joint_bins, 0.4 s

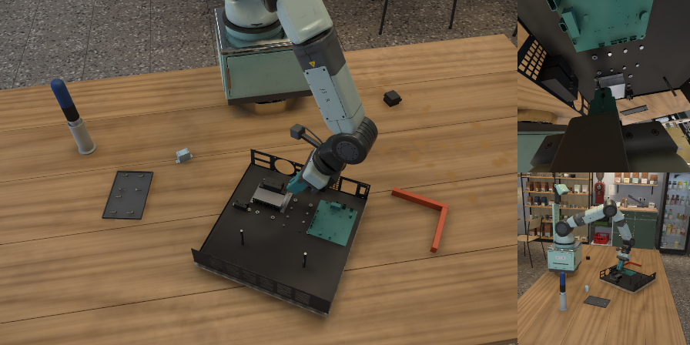R joints 1 59 22 98 -47 60 -6, 424 0 78, -26 -43 -87, 85 -53 1, 6. Camera 1050 -164 892, -64 8 -76, 15 99 -2

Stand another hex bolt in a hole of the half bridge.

129 128 127 130 127 126 129 10
